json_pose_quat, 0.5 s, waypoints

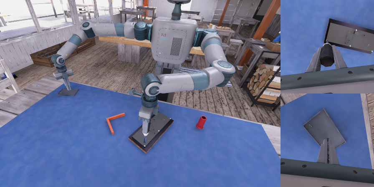R 404 -766 48, 1 3 -100, -87 49 1, 2. L 702 -14 188, 0 0 -100, -100 4 0, 32. Base. Camera 1121 57 726, -77 -20 -61, -29 96 4
{"right": {"position": [0.404, -0.766, 0.048], "rotation": [0.010, -0.503, 0.864, 0.010], "gripper": 0.002}, "left": {"position": [0.702, -0.014, 0.188], "rotation": [0.001, -0.694, 0.720, 0.000], "gripper": 0.032}, "base": [0.000, 0.000, 0.000]}

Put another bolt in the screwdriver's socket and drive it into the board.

{"right": {"position": [0.428, -0.658, 0.061], "rotation": [0.156, -0.765, 0.619, 0.087], "gripper": 0.005}, "left": {"position": [0.625, -0.094, 0.225], "rotation": [0.001, -0.686, 0.727, 0.001], "gripper": 0.022}}
